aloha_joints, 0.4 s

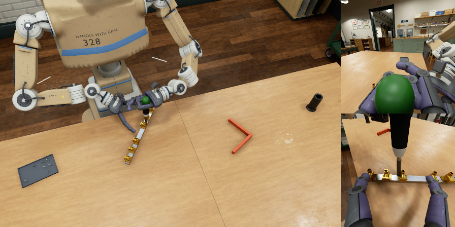R joints 46 28 -88 115 6 -45 142, 398 27 51, 59 66 -47, 75 -67 0, 126, tips 0 -74 146, 0 74 147. L joints 34 23 -36 92 -44 18 127, 435 -15 178, 18 -98 3, -98 -18 0, 0, tips 0 3 140, 0 19 69. Torso joints 427. Base. Camera 1150 -151 1131, -54 24 -81, 40 92 1
[0.601, 0.402, -0.627, 1.600, -0.760, 0.308, 2.209, 0.00, 0.000, 0.003, 0.140, 0.000, 0.019, 0.069, 0.804, 0.495, -1.545, 2.005, 0.113, -0.782, 2.478, 1.00, 0.000, -0.074, 0.146, 0.000, 0.074, 0.147, 0.427, 0.000, 0.000, 0.000]

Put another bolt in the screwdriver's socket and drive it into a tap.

[0.594, 0.407, -0.592, 1.690, -0.744, 0.232, 2.270, 0.00, 0.000, -0.003, 0.138, -0.002, -0.011, 0.020, 0.811, 0.523, -1.532, 2.067, 0.092, -0.818, 2.492, 1.00, 0.000, -0.075, 0.146, 0.000, 0.074, 0.147, 0.427, 0.000, 0.000, 0.000]
